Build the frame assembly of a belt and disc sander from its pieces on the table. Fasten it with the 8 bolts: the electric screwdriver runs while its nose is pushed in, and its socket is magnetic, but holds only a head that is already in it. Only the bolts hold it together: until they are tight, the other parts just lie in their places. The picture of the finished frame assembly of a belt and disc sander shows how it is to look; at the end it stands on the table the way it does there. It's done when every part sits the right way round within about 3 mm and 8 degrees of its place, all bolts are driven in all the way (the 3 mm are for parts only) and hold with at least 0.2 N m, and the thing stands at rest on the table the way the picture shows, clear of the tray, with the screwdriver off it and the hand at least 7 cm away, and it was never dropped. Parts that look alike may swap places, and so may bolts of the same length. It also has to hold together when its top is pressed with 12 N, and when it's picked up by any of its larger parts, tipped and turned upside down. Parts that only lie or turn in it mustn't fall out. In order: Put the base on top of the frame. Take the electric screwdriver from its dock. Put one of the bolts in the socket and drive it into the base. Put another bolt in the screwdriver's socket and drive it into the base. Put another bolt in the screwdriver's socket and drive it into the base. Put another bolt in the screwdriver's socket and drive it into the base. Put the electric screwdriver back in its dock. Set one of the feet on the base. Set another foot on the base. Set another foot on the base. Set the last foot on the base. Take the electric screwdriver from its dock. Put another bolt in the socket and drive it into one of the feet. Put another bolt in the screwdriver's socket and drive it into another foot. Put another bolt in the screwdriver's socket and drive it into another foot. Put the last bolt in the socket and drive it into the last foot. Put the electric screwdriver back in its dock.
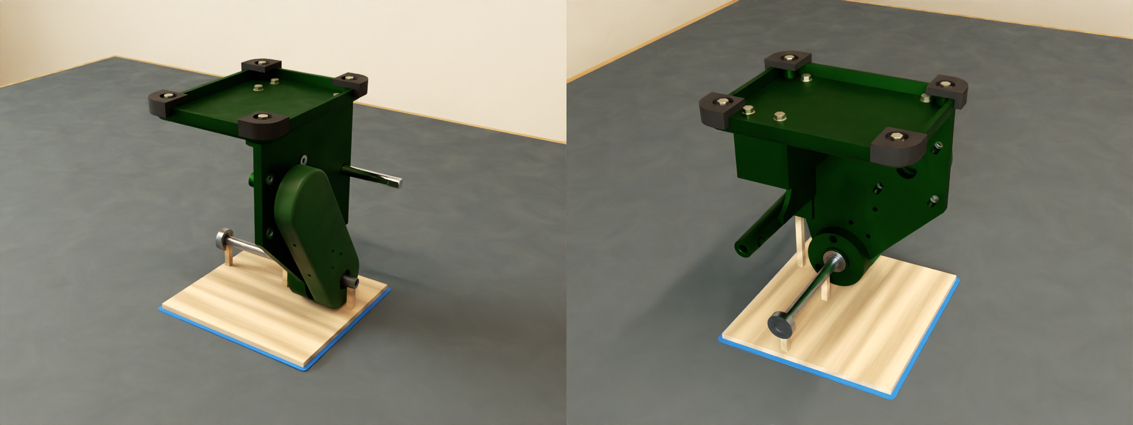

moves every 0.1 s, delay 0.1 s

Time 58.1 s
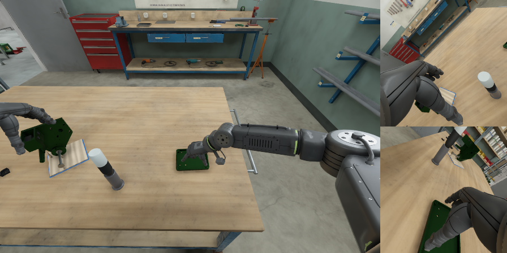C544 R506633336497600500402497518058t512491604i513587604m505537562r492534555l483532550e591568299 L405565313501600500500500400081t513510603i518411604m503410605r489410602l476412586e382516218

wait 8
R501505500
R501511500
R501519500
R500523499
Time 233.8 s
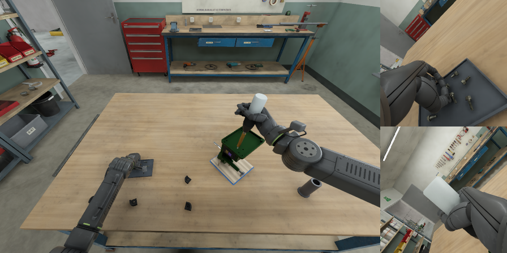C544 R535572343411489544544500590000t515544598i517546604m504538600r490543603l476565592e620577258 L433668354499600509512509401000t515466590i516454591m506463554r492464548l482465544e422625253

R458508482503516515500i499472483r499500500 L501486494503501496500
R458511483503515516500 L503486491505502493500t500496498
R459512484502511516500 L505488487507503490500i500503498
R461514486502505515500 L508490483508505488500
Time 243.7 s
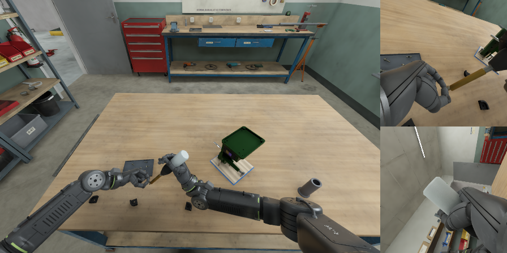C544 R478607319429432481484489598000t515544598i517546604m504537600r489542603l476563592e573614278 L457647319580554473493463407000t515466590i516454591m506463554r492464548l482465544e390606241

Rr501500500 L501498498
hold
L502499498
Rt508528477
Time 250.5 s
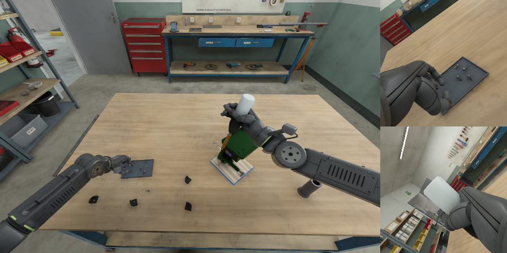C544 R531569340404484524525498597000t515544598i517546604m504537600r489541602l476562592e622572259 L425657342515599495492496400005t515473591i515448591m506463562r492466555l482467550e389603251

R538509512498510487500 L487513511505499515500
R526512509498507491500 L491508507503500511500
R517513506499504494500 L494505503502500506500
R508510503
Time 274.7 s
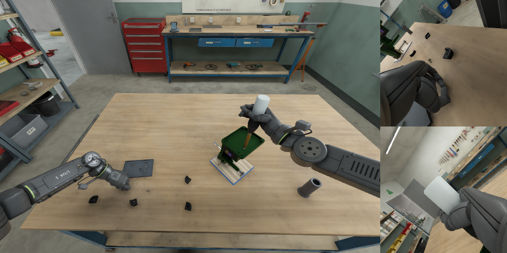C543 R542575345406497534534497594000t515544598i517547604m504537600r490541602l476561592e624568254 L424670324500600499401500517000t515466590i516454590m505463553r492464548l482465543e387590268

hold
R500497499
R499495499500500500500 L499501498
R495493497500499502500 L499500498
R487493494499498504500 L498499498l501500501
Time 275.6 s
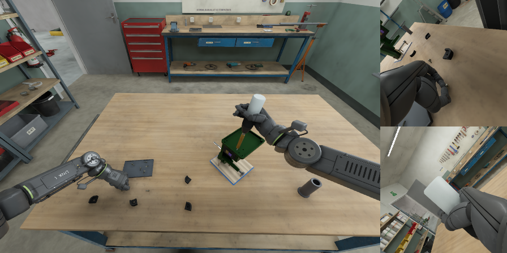C544 R533573342406488531531501595000t515544598i517547604m504537600r489543603l476561592e621573259 L423668324500600499401500517000t515466590i516454591m505463554r492464548l482465544e386589267

R447518483498492519500 L502486499502497497500
R445522483498492520500 L504487498503494495500
R445526483498492520500e459556518 L506489497504491492500
R446529483498493519500 L507492496505489490500
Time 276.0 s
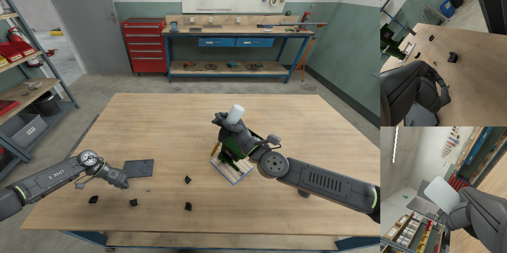C544 R516578337408467523521509597000t515544598i517547604m504537600r489543603l476561592e611590266 L424664323504600502401503513000t515466590i516454591m505463554r492464548l482465544e384587264

R447531483498493518500r501499499 L509493496506488488500
R449532483498494517500e451546506 L509495496506487487500
R455530484498494516500r501498499 L510495495506487487500
R462525486499495513500 L510495496506486487500
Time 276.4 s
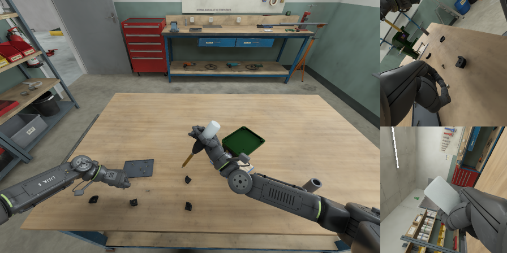C544 R498589332416448517511515598000t515544598i517547604m504537600r490542603l476561592e595607269 L428662323516598510401516499000t515466590i516454591m505463554r492464548l482465544e381587258

R473518489499496509500r500499500 L510495496507486488500
R485509493m500499500 L510495495507487488500
L510495495507487488500
Rr500499500 L510495496506487487500i500504498
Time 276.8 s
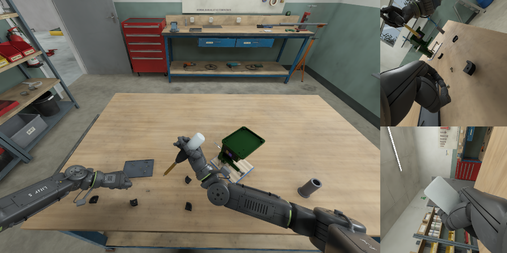C544 R490594329422439514505516599000t515544598i517547604m504537600r490542603l476561592e588612269 L431661322528594520406531486000t515466590i516454591m505463554r492464548l482465544e380587251

L510496496506486487500
Ri499471482 L511496496506486487500
R501498499500500500500 L511496496507486487500i501503498
L511495497507487488500
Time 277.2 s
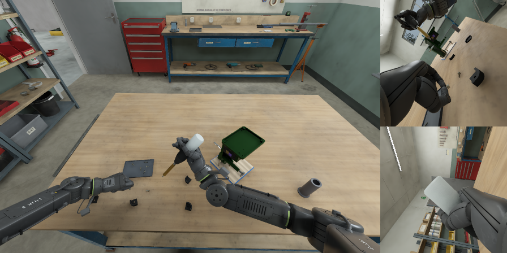C544 R490595329422439514505517599000t515544598i517547604m504537600r490542603l476561592e588612269 L435659321537587532415546474000t515466590i516455591m505463554r492464548l482465544e380591245

L510495497506487488500
R501499499 L510495497504487488500
L510495496501487489500
L509495497497489490500
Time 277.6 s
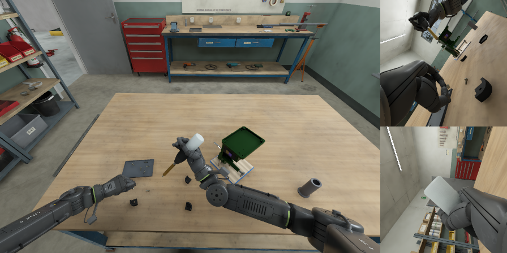C543 R490595329422439514505517599000t515544598i517547604m504537600r490542603l476561592e588612270 L438657321543579543427559465000t515466590i516455591m505463554r492464548l482465544e382596238

L508496497493490491500
L507496499489492492500
L507496499486493492500
L507496500484494492500
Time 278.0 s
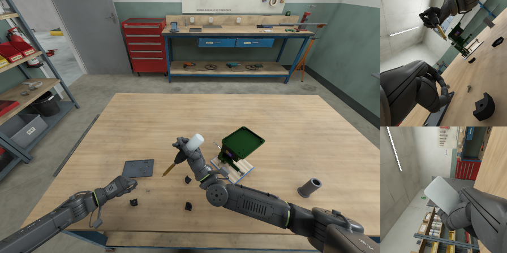C543 R490595329422439514505517599000t515544598i517547604m504537600r490542603l476561592e588612270 L441656320547578541438562452000t515466590i516455591m505463554r492464548l482465544e382596236

L507496500484494492500
L507495499484494492500
L506495499483494493500
L506496499483494493500
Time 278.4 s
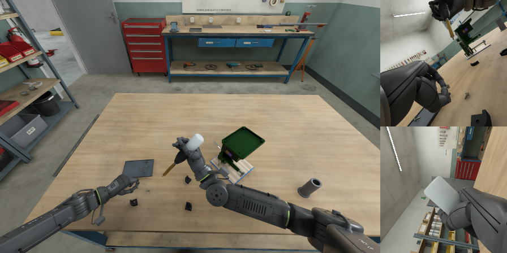C543 R490595329422439514505517598000t515544598i517547604m504537600r490542603l476561592e588612269 L443655320551580531447558438000t515466590i516455591m505463554r492464548l482465544e381594238

L506496499483494492500
L506496499483494492500
L507496499483494492500
L507496499484494493500
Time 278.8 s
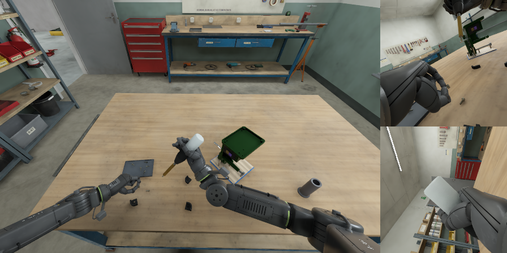C543 R490595329422439514505517598000t515544598i517547604m504537600r490542603l476561592e588612270 L445654320557580517458546422000t515466590i516455591m505463554r492464548l482465544e379589243

L507496499484494493500
L507496499483494493500
L506496499483494492500
L506497499483494492500
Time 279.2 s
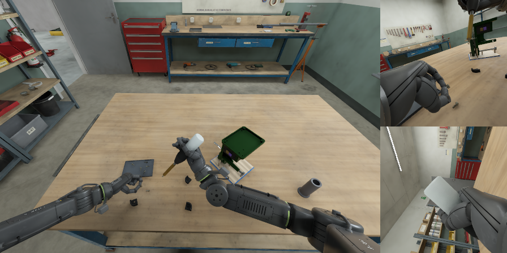C543 R490595329422439514505517599000t515544598i517547604m504537600r490542603l476561592e588612269 L447653320563578507466535413000t515466590i516455591m505463554r492464548l482465544e378587246

L506497499484494492500
L507497500484494493500
L506497499483494493500
L506497499483494493500
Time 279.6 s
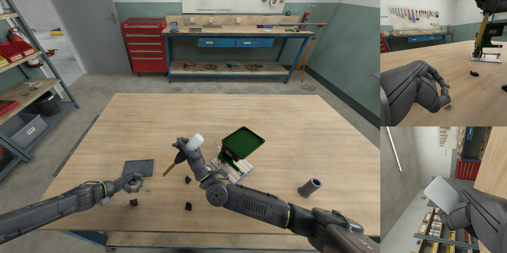C544 R490595329422439514505517598000t515544598i517547604m504537600r490542603l476561592e588612269 L449653320570572497475520405000t515466590i516455591m505463554r492464548l482465544e378584250

L506497498483494492500
L506497498484494492500
L507497498484494493500
L507497499483494493500
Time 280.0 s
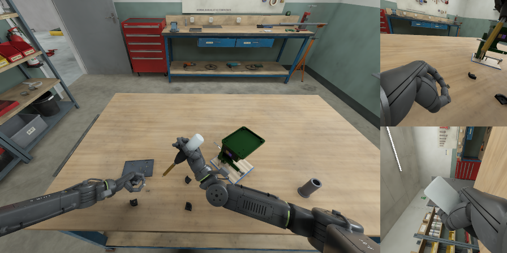C544 R490595329422439514505517598000t515544598i517547604m504537600r490542603l476561592e588612269 L451652319577562488484500401000t515466590i516455591m505463554r492464548l482465544e378580256

L507497499483495493500
L506497498484495493500
L506497498486495494500
L505498498488496495500
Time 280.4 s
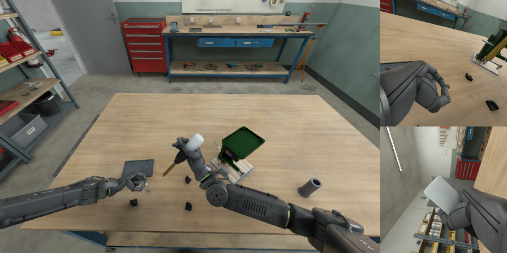C544 R490595329422439514505517598000t515544598i517547604m504537600r490542603l476561592e588612269 L453651319582554482489484402000t515466590i516455591m505463554r492464548l482465544e378578260

L504498498491497496500
hold
hold
hold
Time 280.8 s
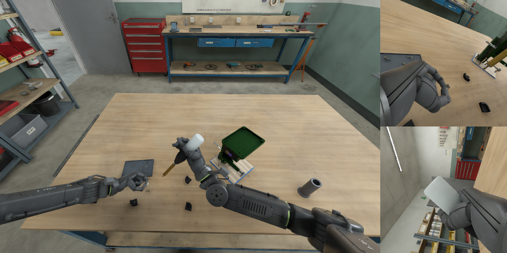C544 R490595329422439514505517599000t515544598i517547604m504537600r490542603l476561592e588612269 L455650318586547479492473404000t515466590i516455591m505463554r492464548l482465544e378576262

hold
hold
hold
hold
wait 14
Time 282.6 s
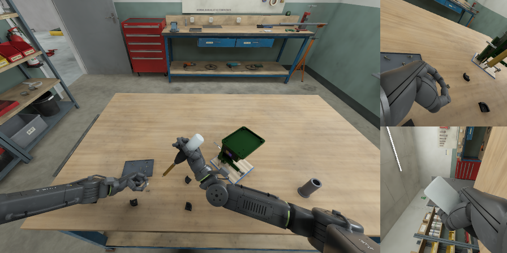C544 R490595329422439514505517599000t515544598i517547604m504537600r490542603l476561592e588612269 L455650318586547479492473404000t515466590i516455591m505463554r492464548l482465544e378576262

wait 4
R498501497502498501500
R495504495505495503500
R491508493508492504500 L502499499
R487512491510490505500
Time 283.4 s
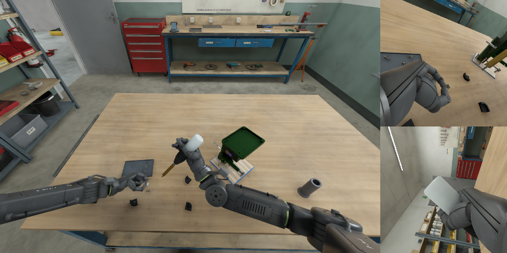C544 R489596328423437510501513599000t515544598i517547604m504537600r490542603l476561592e586612271 L455650318586547479492473404000t515466590i516455591m505463554r492464548l482465544e378576262

R485514490512488506500
R485515489513487507500 L501498499
R485515489512487506500 L501498499
R485515489510489505500 L502498499t501497498
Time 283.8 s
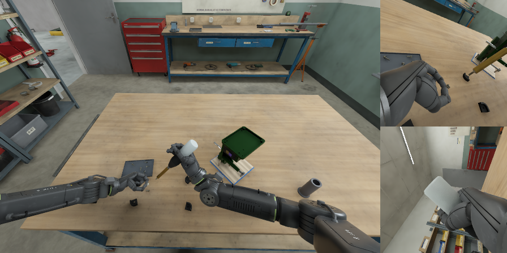C544 R484601324428431491488499599000t515544598i517547604m504537600r490542603l476561592e580611277 L455650318586547479492473404000t515466590i516455591m505463554r492464548l482465544e378576262

R486513491508491504500
R488512493506494503500
R490510496 Lt501497499
R493507497
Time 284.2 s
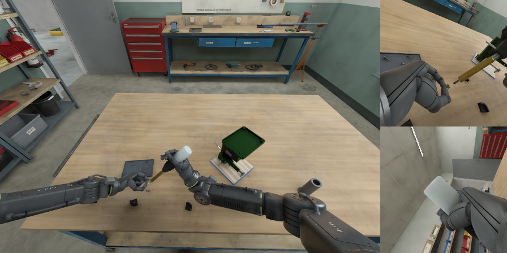C544 R480605322433429478479490597000t515544598i517547604m504537600r490542603l476561592e574611280 L455650318586547479492473404000t515466590i516455591m505463554r492464548l482465544e379576262

R496504498
R498502498
hold
hold
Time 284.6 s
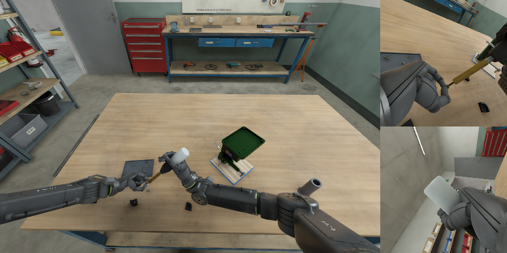C544 R478607321433430477478489597000t515544598i517547604m504537600r490542603l476561592e571612280 L455650318586547479492472404000t515466590i516454591m505463554r492464548l482465544e379576262

hold
hold
hold
hold
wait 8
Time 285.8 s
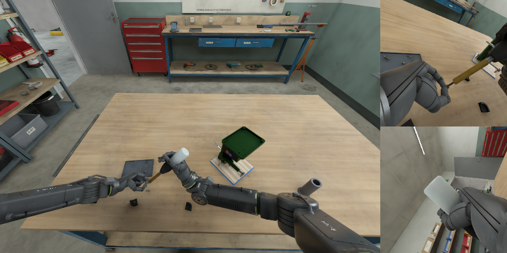C544 R478607321433430476478489597000t515544598i517547604m504537600r490542603l476561592e571612280 L455650318586547479492472404000t515466590i516454591m505463554r492464548l482465544e379576262

hold
hold
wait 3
Rm500499499
L503495500
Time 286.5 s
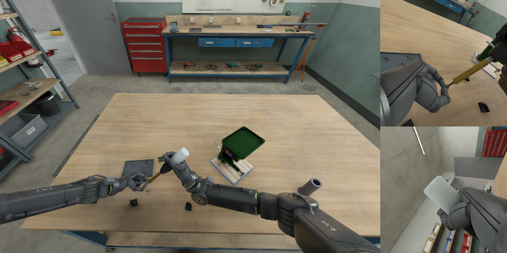C544 R478607321433430477478489597000t515544598i517547604m504537600r490542603l476561592e571612280 L455650318586547479492472404000t515466590i516454591m505463554r492464548l482465544e379576262

L505493500
L507491501
L508491501
L507492500
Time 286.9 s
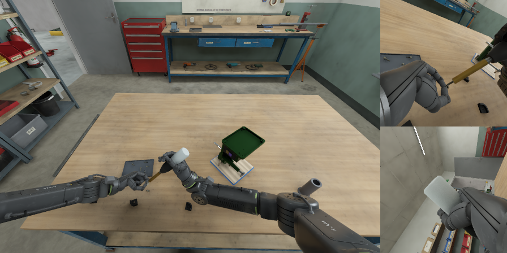C544 R478607321432430476478489597000t515544598i517547604m504537600r490542603l476561592e571612280 L456648319586547479492473404000t515466591i516454591m505463554r492464548l482465544e379575263

L504496500
L502497500
L501498500
hold
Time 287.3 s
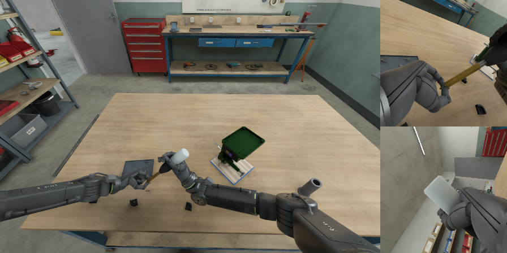C544 R478608321433429477478489597000t515544598i517547604m504537600r490542603l476561592e571612280 L457647319586547479492473404000t515466591i516454591m505463554r492464548l482465544e379574263

L501498499t502496498
L501498498
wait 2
L502499499
L503499499
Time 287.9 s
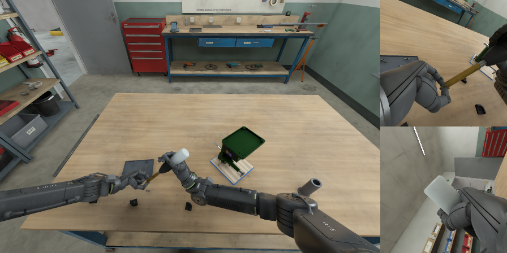C544 R478608321433429477478489597000t515544598i517547604m504537600r490542603l476561592e571612280 L457647319586547479492473404000t515466591i516454591m505463554r492464548l482465544e378574263

L503500500
hold
R500499498500499500500 L502499500
hold
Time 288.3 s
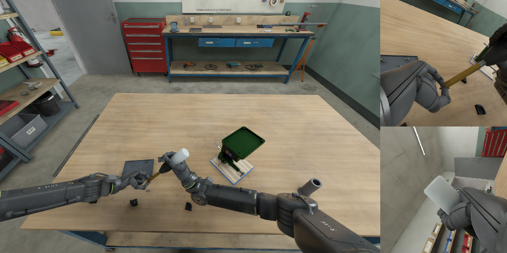C544 R478608321433430477478489597000t515544598i517547604m504537600r490542603l476561592e571612280 L457648319586547479492473404000t515466591i516454591m505463554r492464548l482465544e379575263

L501498500
hold
hold
L501497499i500503499
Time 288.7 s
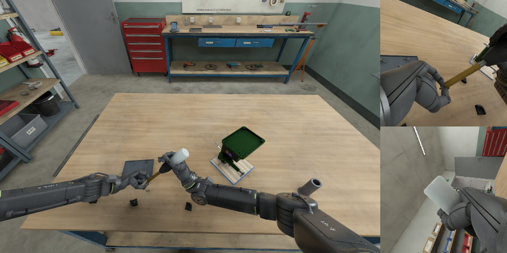C544 R478608321433430476478488597000t515544598i517547604m504537600r490542603l476562592e571612280 L457647319586547479492473404000t515466591i516454591m505463554r492464548l482465544e379575263

hold
Lt502495497
hold
hold
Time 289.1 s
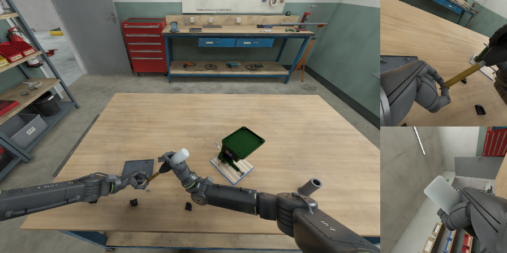C544 R478607321433430476478488597000t515544598i517547604m504536600r490542603l476562592e571612280 L457647319586547479492473404000t514466591i516454591m505463554r492464548l482465544e379574263

hold
hold
hold
hold
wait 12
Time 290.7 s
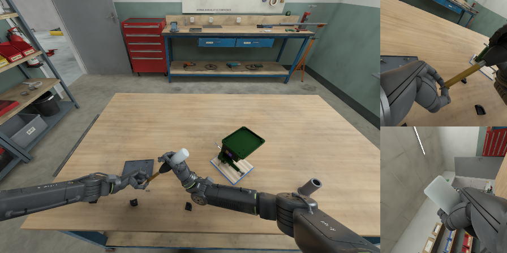C544 R478607321433430476478488597000t515544598i517547604m504536600r490542603l476562592e571612280 L457647319586547479492473404000t514466591i516454591m505463554r492464548l482465544e379574263

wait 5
Lt502496497
Lt501498499i500501500
Lt500501500i500499500
Rr500498499 Li500498500
L500499499i500500499
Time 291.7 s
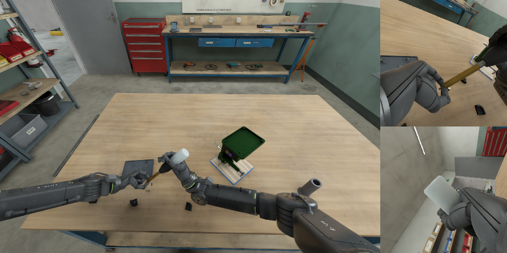C544 R478608321433429476478488597000t515544598i517547604m504536600r490543603l476562592e571612280 L457647319586547479492473404000t514467591i516453592m505463554r492464548l482465544e379574263

L496499499i500500499
L492499500t501501500i500499500
R503497499 L487499503501501502500t501506500i499494500m500500502r500500501l500500501
R505495500500500499500r500499500 L484499506503502504500t501506499m500499503r500501504l500500502
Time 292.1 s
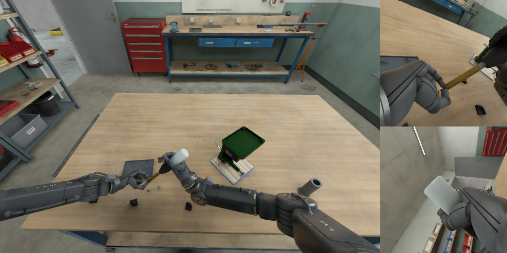C544 R478608321433429476478489597000t515544598i517547604m504536600r489542603l476561592e571612280 L456647319586547479492473404000t514468591i516453591m505463554r492464548l482465544e378574263

R510489501500501498500 L482499511505505508500m500501506r500501503l500500503
R515481503500503497500 L482499515507507511500t500501500i500499501m500501506r500502503l500502504
R524471506500505494500 L482499520509509514500r500502503
R533461509499507491500r501500500 L482499521511511517500i500501500r500501504l500501503
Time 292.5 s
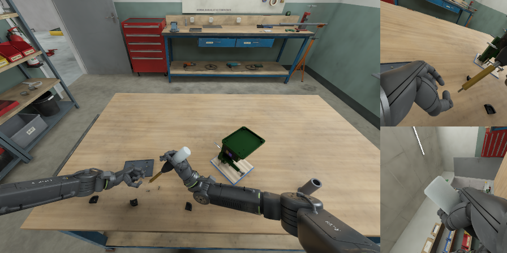C544 R481604322431431478479490597000t515544598i517547604m504536600r489542603l476561592e578610280 L449647323580556478489478403006t515474590i515447592m505464561r492466552l482466547e379569266

R539455512499510488500e552475493 L482499523512512518500r500500502
R543452513499511486500 L482499523512512519500m500500501r500500501
R544450513499512485500r500498500 L483500523512512519500r500499501
R545448513499512485500 L483501524512512519500
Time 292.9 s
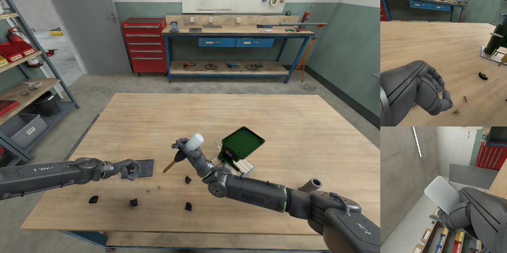C544 R492592326421440486488493599000t515544598i517547604m504536600r490542603l476561592e591604277 L443647330566571476480486403005t515473591i515447592m505464562r492467554l482467550e380565271

R546448513498512485500 L482504524512512519500
R547450514498513485500r500501500e542464481 L483507524512512519500
R548458513499513484500 L482511523512512519500
R549467514499513484500 L482514522512512519500
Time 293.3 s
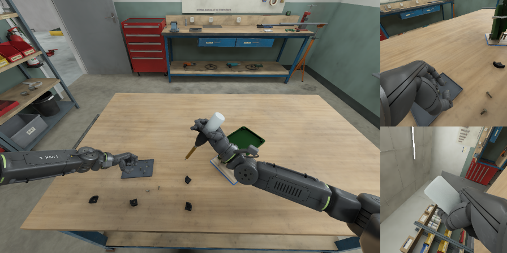C544 R509574333410457502504497600000t515544598i517547604m504536600r490543604l476561592e610590269 L436650340543588480467495406005t515473591i515448591m505464562r492466555l482467550e384561279

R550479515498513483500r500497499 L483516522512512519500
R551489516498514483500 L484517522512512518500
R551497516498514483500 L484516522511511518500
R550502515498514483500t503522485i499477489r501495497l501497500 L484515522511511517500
